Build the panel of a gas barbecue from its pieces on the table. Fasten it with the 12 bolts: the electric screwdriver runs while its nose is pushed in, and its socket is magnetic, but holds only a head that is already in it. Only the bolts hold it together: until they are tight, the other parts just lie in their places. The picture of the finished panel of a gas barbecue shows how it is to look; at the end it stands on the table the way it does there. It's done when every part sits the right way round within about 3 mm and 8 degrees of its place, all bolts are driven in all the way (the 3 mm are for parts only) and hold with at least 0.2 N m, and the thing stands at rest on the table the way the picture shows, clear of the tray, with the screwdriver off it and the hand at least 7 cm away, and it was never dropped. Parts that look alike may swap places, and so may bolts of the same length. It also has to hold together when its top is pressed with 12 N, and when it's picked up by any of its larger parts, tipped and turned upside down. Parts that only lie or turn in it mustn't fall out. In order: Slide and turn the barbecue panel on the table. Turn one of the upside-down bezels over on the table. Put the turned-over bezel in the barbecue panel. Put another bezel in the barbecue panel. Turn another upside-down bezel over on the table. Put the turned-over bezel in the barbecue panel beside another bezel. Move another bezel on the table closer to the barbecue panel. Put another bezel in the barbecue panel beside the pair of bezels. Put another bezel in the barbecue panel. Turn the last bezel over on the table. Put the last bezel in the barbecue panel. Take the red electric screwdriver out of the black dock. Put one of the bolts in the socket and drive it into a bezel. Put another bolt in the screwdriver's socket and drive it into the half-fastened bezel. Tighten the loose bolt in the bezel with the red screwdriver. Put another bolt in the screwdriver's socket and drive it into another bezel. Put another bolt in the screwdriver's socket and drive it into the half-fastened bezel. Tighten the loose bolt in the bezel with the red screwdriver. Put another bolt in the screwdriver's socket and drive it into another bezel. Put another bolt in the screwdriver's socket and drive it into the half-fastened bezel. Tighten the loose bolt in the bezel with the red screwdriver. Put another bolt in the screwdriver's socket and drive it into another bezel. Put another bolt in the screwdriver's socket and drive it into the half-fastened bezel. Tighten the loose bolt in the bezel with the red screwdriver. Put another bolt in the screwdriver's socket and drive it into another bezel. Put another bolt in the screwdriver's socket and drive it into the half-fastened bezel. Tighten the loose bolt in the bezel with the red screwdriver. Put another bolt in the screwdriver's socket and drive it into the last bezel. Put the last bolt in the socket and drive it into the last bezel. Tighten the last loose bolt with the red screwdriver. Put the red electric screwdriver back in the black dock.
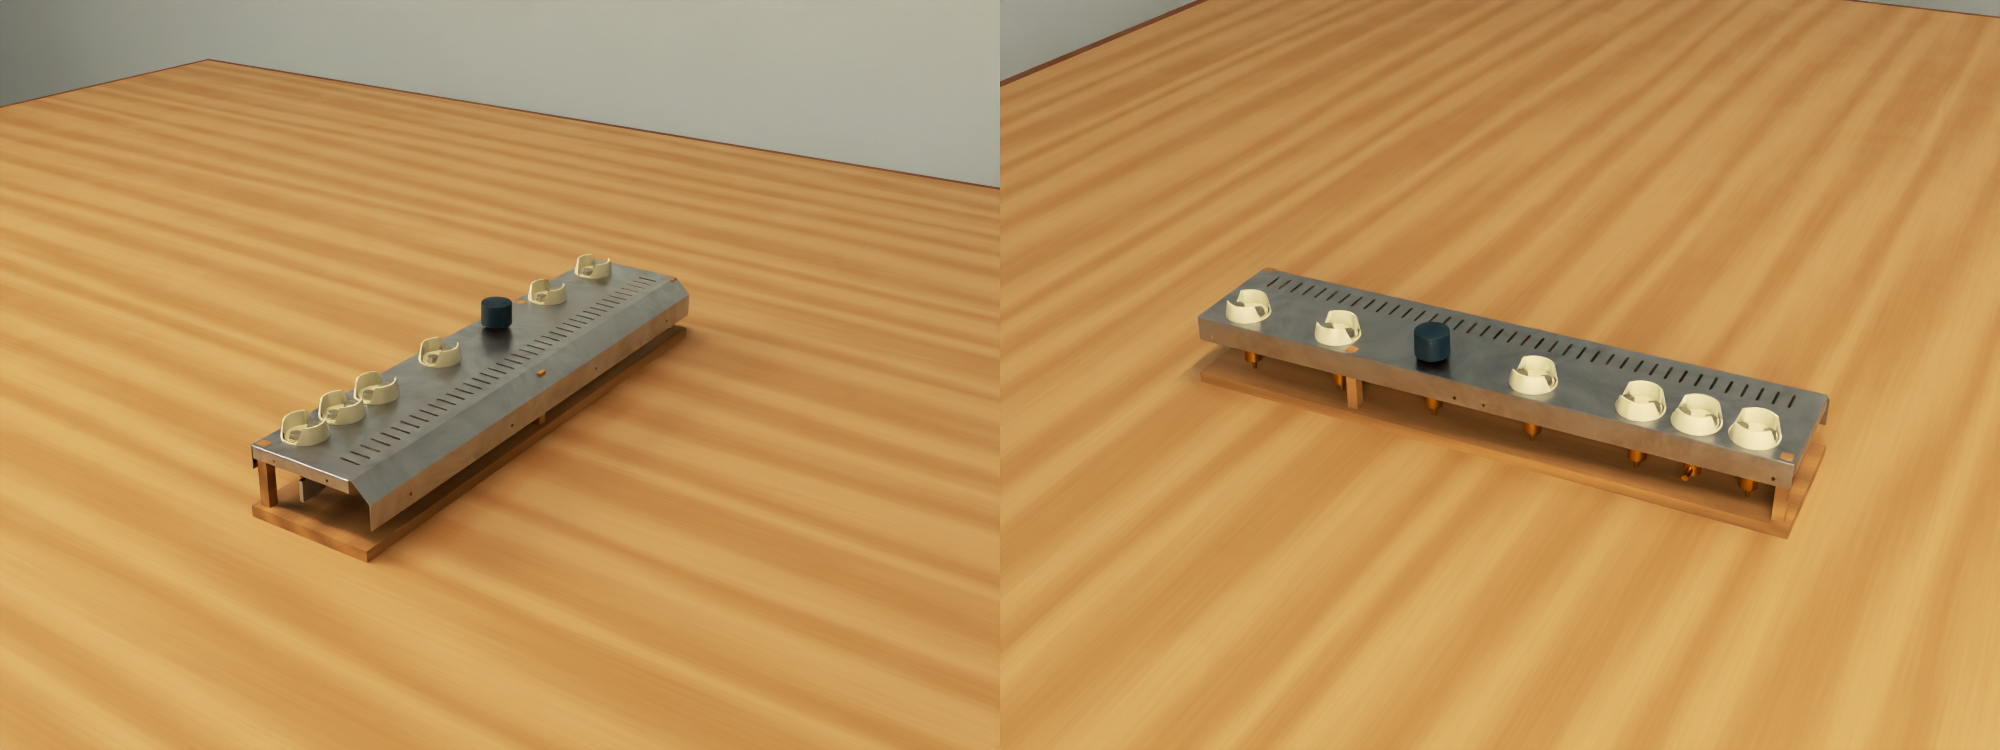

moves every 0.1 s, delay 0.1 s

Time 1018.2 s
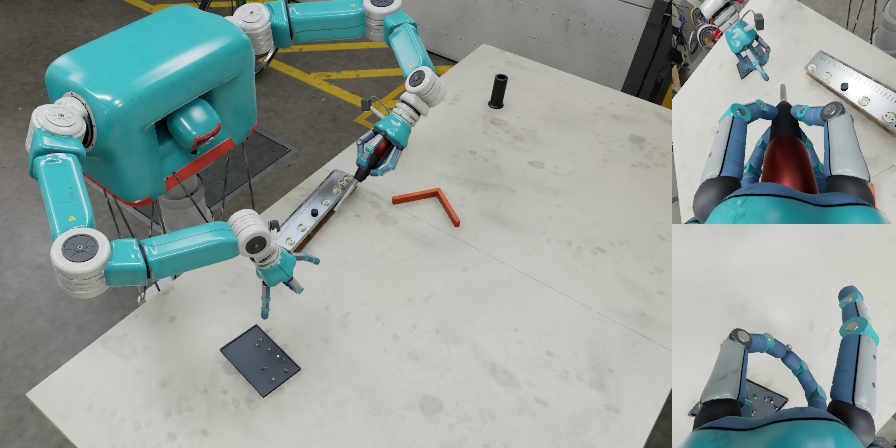C544 R482756467535592519566490425000t500494609i575500622m500505609r417500619e397697428 L521717517441564450428486567022t500519621i518500620m500483620r482500621e531676612

R513493542513513490500 L500498501i471506480m503525483r529506479
R511495538512511492500 Li471506480m503525483r529506479
R509497530510508494500 L500499501i471506480m503525483r529506479
R506498520506505496500 L498502500i471506480m503525483r529506479
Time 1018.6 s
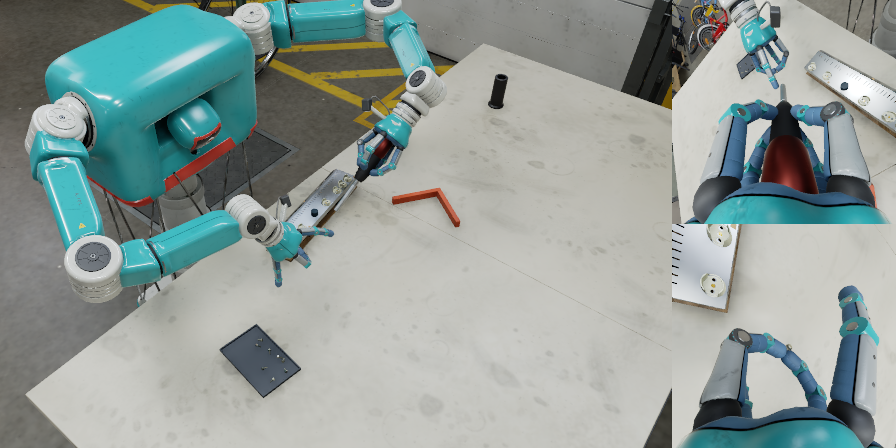C544 R488753485550582527550498413000t500494609i575500622m500505609r417500619e399704431 L521717517441564450428486568022t500519621i518500620m500483620r482500621e531676612

R502498512503503498500 L493507496i471506480m503525483r529506479
R500499506 L487513491i471506480m503525483r529506479
Rm500491493 L484517488i471506480m503525483r529506479
R499499499500500499500 L484518486i471506480m503525483r529506479
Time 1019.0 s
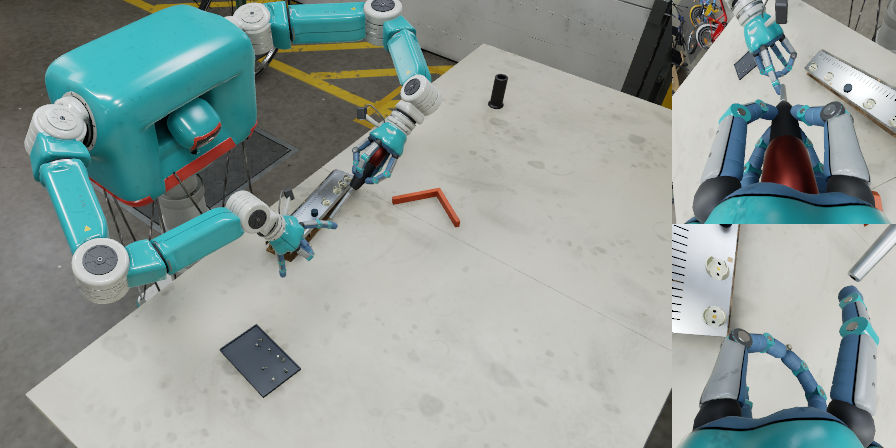C544 R489753489554579529547501412000t500494609i575500622m500505609r417500619e401708433 L517722514441564450428486568022t500519621i518500620m500483620r482500621e531678611

L486514489i471506480m503525483r529506479
L489508492i471506480m503525483r529506479
L493504496i471506480m503525483r529506479
Li471506480m503525483r529506479
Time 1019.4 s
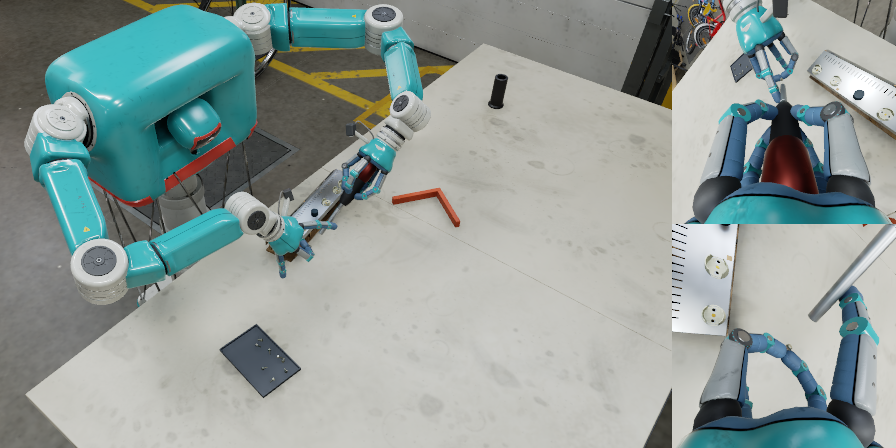C544 R489753489554579529547500412000t500494609i575500622m500505609r417500619e400708433 L512728509441564450428486568022t500519621i518500620m500483620r482500621e531682606

Li471506480m503525483r529506479
Li471506480m503525483r529506479
Li471506480m503525483r529506479
Li471506480m503525483r529506479
Li471506480m503525483r529506479
Li471506480m503525483r529506479
Li471506480m503525483r529506479
Li471506480m503525483r529506479
Li471506480m503525483r529506479
Li471506480m503525483r529506479
Li471506480m503525483r529506479
Li471506480m503525483r529506479
Li471506480m503525483r529506479
Li471506480m503525483r529506479
Li471506480m503525483r529506479
Li471506480m503525483r529506479
Li471506480m503525483r529506479
Li471506480m503525483r529506479
Li471506480m503525483r529506479
Li471506480m503525483r529506478
Li471506480m503525483r529506478
Li471506480m503525483r529506479
Li471506480m503525483r529506479
Li471506480m503525483r529506479
Li471506480m503525483r529506479
Li471506480m503525483r529506479
Li471506480m503525483r529506479
Li471506480m503525483r529506479
Li471506480m503525483r529506479
Li471506480m503525483r529506479
Li471506480m503525483r529506479
Li471506480m503525483r529506479
Li471506480m503525483r529506479
Li471506480m503525483r529506479
Li471506480m503525483r529506479
Li471506480m503525483r529506479
Li471506480m503525483r529506479
Li471506480m503525483r529506479
Li471506480m503525483r529506479
Li471506480m503525483r529506479
Li471506480m503525483r529506479
Li471506480m503525483r529506479
Li471506480m503525483r529506479
Li471506480m503525483r529506479
Li471506480m503525483r529506479
Li471506480m503525483r529506479
Li471506480m503525483r529506479
Li471506480m503525483r529506479
Li471506480m503525483r529506479
Li471506480m503525483r529506479
Li471506480m503525483r529506479
Li471506480m503525483r529506479
Li471506480m503525483r529506479
Li471506480m503525483r529506479
Li471506480m503525483r529506479
Li471506480m503525483r529506479
Li471506480m503525483r529506479
Li471506480m503525483r529506479
Li471506480m503525483r529506479
Li471506480m503525483r529506479
Li471506480m503525483r529506479
Li471506480m503525483r529506479
Li471506480m503525483r529506479
Li471506480m503525483r529506479
Li471506480m503525483r529506479
Li471506480m503525483r529506479
Li471506480m503525483r529506479
Li471506480m503525483r529506479
L497499499i471506480m503525483r529506479
